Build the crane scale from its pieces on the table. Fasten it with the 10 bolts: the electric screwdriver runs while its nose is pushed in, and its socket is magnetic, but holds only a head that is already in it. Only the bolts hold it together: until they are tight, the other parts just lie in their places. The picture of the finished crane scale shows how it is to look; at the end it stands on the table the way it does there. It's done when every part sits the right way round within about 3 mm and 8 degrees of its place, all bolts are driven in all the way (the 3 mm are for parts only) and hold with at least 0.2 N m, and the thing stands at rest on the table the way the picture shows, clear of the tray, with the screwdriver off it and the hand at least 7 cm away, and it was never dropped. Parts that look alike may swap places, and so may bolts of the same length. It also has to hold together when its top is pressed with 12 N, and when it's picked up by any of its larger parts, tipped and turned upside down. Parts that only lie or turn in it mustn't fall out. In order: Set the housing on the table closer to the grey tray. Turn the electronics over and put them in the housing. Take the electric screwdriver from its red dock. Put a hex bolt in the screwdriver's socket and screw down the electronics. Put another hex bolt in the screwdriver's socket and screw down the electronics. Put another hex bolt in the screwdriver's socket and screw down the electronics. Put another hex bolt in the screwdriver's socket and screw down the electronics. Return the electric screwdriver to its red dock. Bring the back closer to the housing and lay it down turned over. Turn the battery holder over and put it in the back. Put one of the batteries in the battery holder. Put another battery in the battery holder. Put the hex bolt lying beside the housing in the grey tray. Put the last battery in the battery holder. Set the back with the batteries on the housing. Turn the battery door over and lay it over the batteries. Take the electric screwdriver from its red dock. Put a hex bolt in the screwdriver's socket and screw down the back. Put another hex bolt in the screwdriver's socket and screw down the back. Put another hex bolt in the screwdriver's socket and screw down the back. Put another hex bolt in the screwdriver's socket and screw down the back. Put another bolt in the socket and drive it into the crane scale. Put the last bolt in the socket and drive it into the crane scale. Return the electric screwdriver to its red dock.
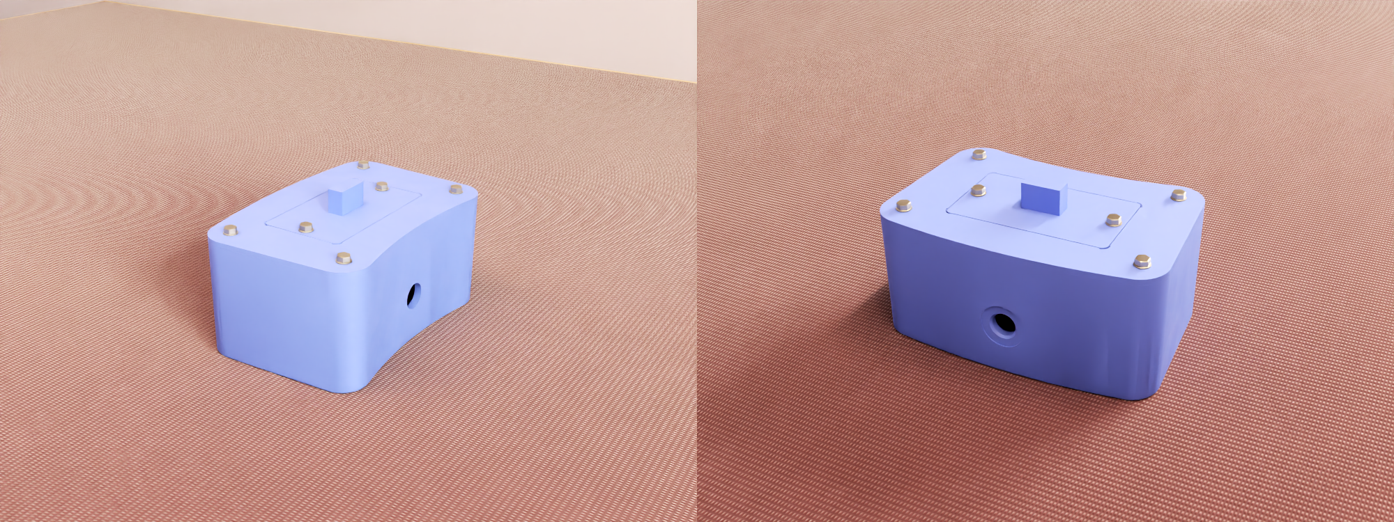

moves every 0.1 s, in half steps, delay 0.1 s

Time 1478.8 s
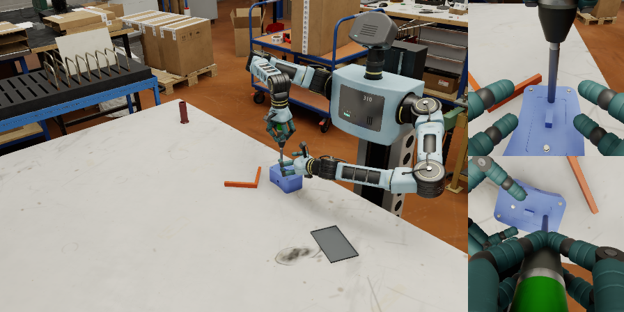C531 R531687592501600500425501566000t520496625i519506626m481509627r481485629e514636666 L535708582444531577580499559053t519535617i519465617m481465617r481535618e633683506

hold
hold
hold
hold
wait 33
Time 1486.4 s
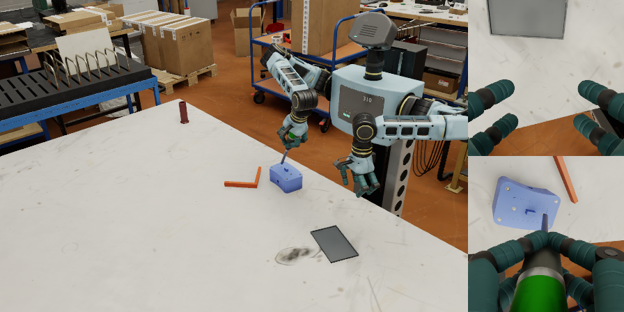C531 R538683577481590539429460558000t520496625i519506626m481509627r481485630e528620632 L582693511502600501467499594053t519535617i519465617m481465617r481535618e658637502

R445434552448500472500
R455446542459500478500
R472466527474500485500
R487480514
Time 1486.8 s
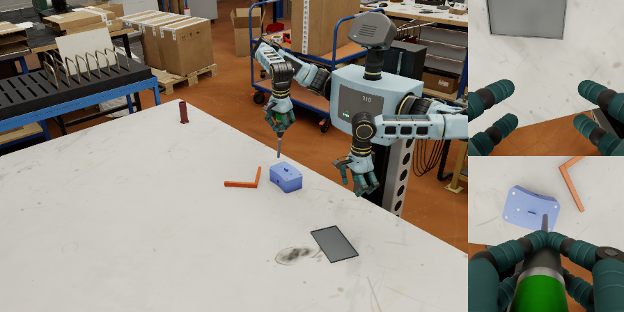C531 R528671586498600507425494566000t520496625i519506626m481509627r481485629e521621657 L581693512502600501467500594053t519535617i519465617m481465617r481535618e658637502

R497492506
hold
hold
hold
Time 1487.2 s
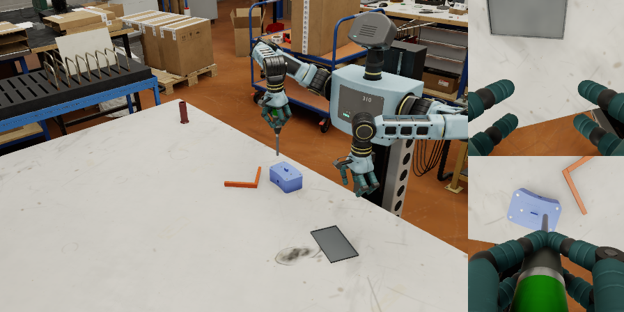C531 R526669587501600501425500566000t520496625i519506626m481509627r481485629e520623661 L582693511502600501467500594053t519535617i519465617m481465617r481535618e658637502

hold
L502498502
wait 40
B500498500
B499493500
B499486500
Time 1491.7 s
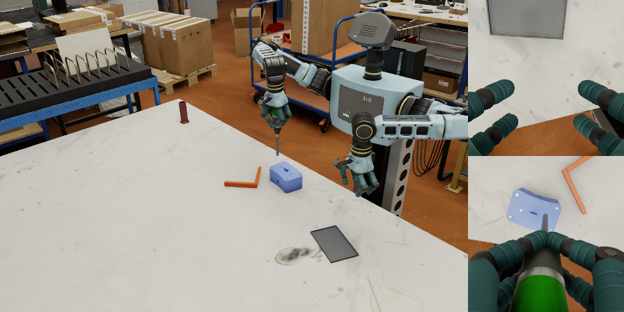C531 R526669587501600502425500566000t520496625i519506626m481509627r481485629e519623661 L581693512502600501467500594053t519535617i519465617m481465617r481535618e658637503

B498480500
B498474500
B497468500
B497462501
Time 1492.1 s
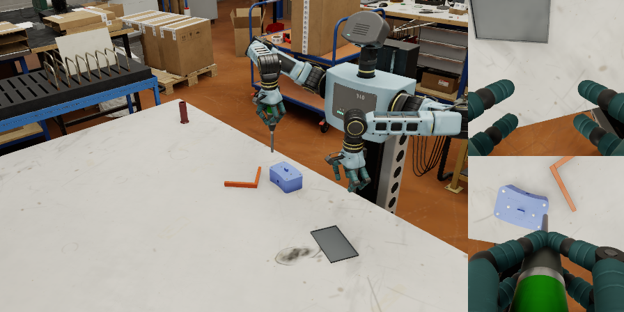C531 R521669595501600502425500566000t520496625i519506626m481509627r481485629e515623668 L576693520502600501467500594053t519535617i519465617m481465617r481535618e653637509

B497457501
B496452501
B496447500
L501498504 B495442500
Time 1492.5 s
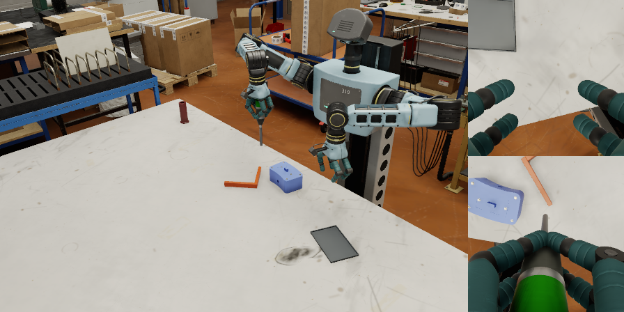C531 R512669608501600502425500566000t520496625i519506626m481509627r481485629e505623683 L567693533502600501467500594053t519535617i519465617m481465617r481535618e643637524

B495439501
B495436501
B495433501
B494430500
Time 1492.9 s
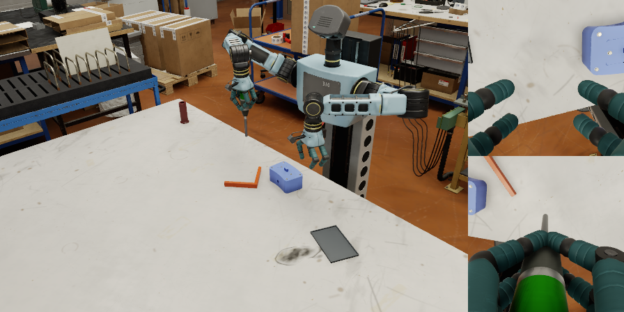C531 R497669630501600502425500566000t520496625i519506626m481509627r481485629e490623704 L553693554502600501467500594053t519535617i519465617m481465617r481535618e629637545

B494428500
B494426501
B494425501
B494425501
